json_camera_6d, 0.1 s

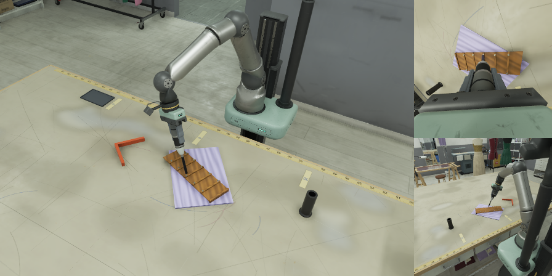R -109 2 1315, 19 90 40, -61 -22 76, 36. Base. Camera 1030, 5 -76 -65
{"arm": {"position": [-0.109, 0.002, 1.315], "rotation": [-0.768, 0.389, -0.509, -0.614, -0.216, 0.759], "gripper": 0.036}, "base": [0.000, 0.000, 0.000]}

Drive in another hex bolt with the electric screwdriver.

{"arm": {"position": [-0.108, -0.004, 1.308], "rotation": [-0.768, 0.387, -0.511, -0.626, -0.282, 0.727], "gripper": 0.000}, "base": [0.000, 0.000, 0.000]}
